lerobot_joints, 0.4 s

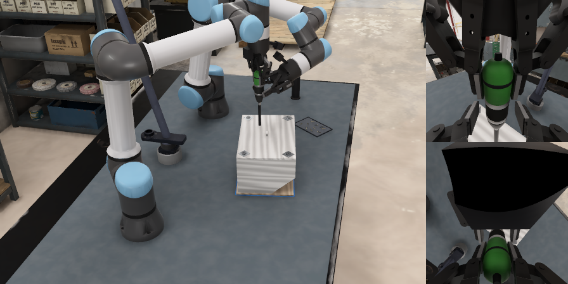R joints 38 3 80 83 90 -7, 378 1 395, 0 0 -100, 71 -71 0, 35. L joints 13 13 88 42 37 -153, 387 11 346, -67 -67 -32, -71 71 1, 59. Camera 736 -1582 1143, -28 80 -53, 95 29 -6
{"right_j1.pos": 38.3, "right_j2.pos": 2.9, "right_j3.pos": 80.1, "right_j4.pos": 83.0, "right_j5.pos": 90.1, "right_j6.pos": -6.7, "right_grip.pos": 41, "left_j1.pos": 12.7, "left_j2.pos": 12.8, "left_j3.pos": 87.5, "left_j4.pos": 42.3, "left_j5.pos": 36.7, "left_j6.pos": -152.6, "left_grip.pos": 69}

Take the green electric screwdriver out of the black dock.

{"right_j1.pos": 39.5, "right_j2.pos": 5.6, "right_j3.pos": 75.0, "right_j4.pos": 80.7, "right_j5.pos": 90.2, "right_j6.pos": 5.0, "right_grip.pos": 29, "left_j1.pos": 7.9, "left_j2.pos": 12.6, "left_j3.pos": 85.8, "left_j4.pos": 47.2, "left_j5.pos": 43.7, "left_j6.pos": -129.9, "left_grip.pos": 61}
